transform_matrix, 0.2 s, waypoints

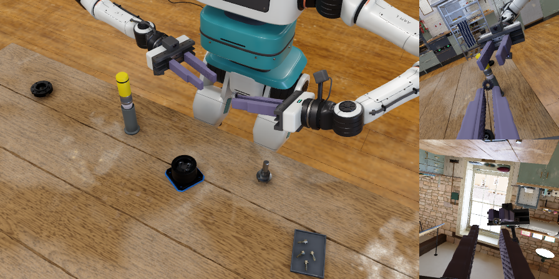R 378 46 261, 34 94 0, -94 34 0, 32. L 397 150 250, 2 -97 -25, -96 5 -26, 11. Base. Camera 1085 457 945, -58 -33 -74, -49 87 0
right matrix: -0.002 -0.942 0.336 0.378 0.003 0.336 0.942 0.046 -1.000 0.003 0.002 0.261; gripper: 0.032
left matrix: -0.267 -0.964 0.017 0.397 -0.243 0.051 -0.969 0.150 0.933 -0.263 -0.247 0.250; gripper: 0.011
base: 0.000 0.000 0.000

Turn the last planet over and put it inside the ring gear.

right matrix: -0.001 -0.942 0.335 0.378 0.003 0.335 0.942 0.046 -1.000 0.002 0.003 0.261
left matrix: -0.140 -0.973 -0.184 0.394 -0.089 0.197 -0.976 0.115 0.986 -0.120 -0.114 0.276; gripper: 0.008
